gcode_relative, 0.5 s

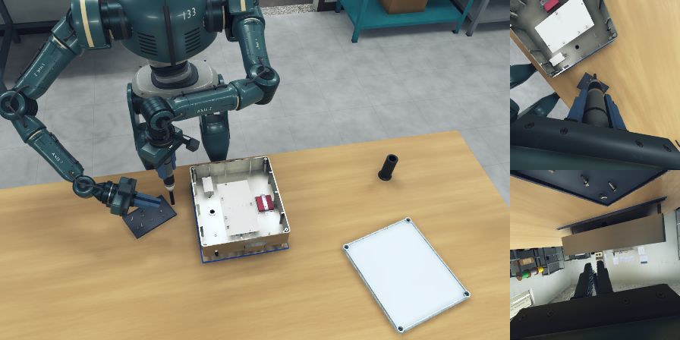R 456 -108 879, 27 92 -27, -96 26 -6, 9. L 478 -56 1063, 1 -1 -100, 73 -68 1, 30. Base. Camera 1213 -8 1978, -60 16 -79, 20 98 4

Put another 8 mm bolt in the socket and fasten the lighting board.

T1 G91 G1 X-11.4 Y-14.3 Z-23.3 A-29.3 B-0.6 C30.7 S9.7
T2 G91 G1 X33.6 Y95.3 Z-5.8 A0.5 B-0.1 C-33.8 S0.0
